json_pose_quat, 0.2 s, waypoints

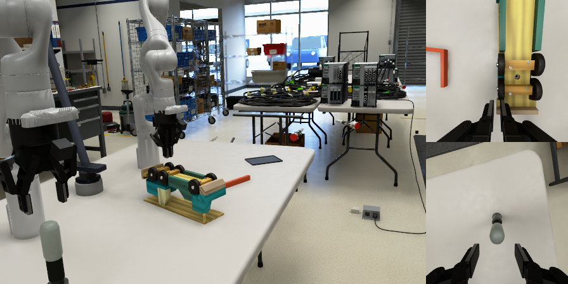R 453 -600 266, -1 0 -100, -26 -97 0, 58. L 321 58 170, 0 0 -100, -35 -94 0, 10. Camera 990 -1062 509, -39 89 -24, 92 39 -4
{"right": {"position": [0.453, -0.600, 0.266], "rotation": [0.000, 0.991, -0.132, -0.003], "gripper": 0.058}, "left": {"position": [0.321, 0.058, 0.170], "rotation": [0.002, -0.985, 0.175, 0.001], "gripper": 0.010}}

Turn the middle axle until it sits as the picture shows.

{"left": {"position": [0.321, 0.059, 0.164]}}
